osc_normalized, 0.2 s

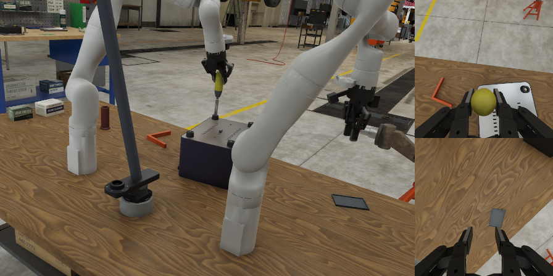R 422 -480 292, 0 0 -100, 79 62 0, 41. L 538 86 334, 50 8 -86, 14 -99 -2, 34. Camera -730 -706 627, 79 51 -35, 57 -82 10

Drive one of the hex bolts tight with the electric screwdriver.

[0.000, 0.000, 0.000, 0.000, 0.000, 0.000, 0.05, 0.000, 0.000, 0.000, 0.000, 0.000, 0.000, 0.99]
